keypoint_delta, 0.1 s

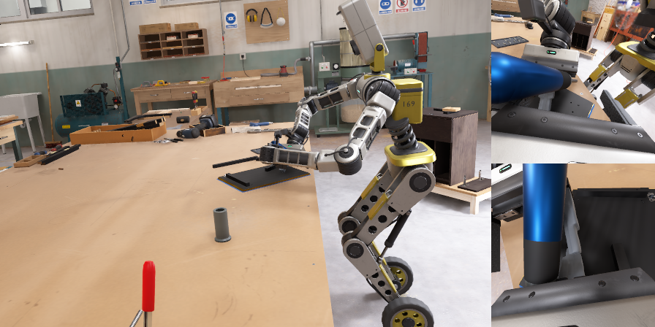R 111 498 1716, -46 58 -68, -83 -1 56, 0. L 158 451 1695, 52 32 79, 81 10 -57, 110. Base. Camera 521, -2 26 97, 100 8 0

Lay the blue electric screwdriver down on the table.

R500516500502509506502509507 L498503500502493501502493501
